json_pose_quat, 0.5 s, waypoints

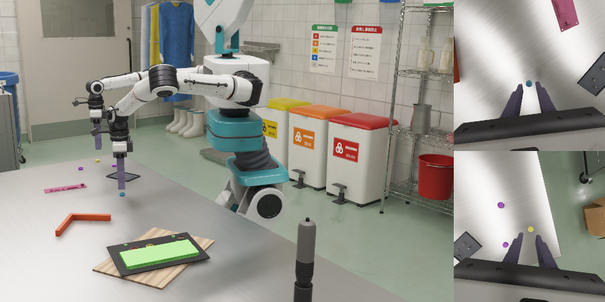R 577 -324 836, -1 1 -100, 0 -100 -1, 34. L 480 122 805, 0 0 -100, 0 -100 0, 35. Base. Camera 458 1838 1400, -20 -94 -27, -98 20 1
{"right": {"position": [0.577, -0.324, 0.836], "rotation": [0.004, -1.000, -0.001, 0.003], "gripper": 0.034}, "left": {"position": [0.480, 0.122, 0.805], "rotation": [0.002, -1.000, -0.001, 0.000], "gripper": 0.035}, "base": [0.000, 0.000, 0.000]}

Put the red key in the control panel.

{"right": {"position": [0.588, -0.328, 0.803], "rotation": [0.002, -1.000, -0.002, -0.002]}, "left": {"position": [0.480, 0.121, 0.805]}}
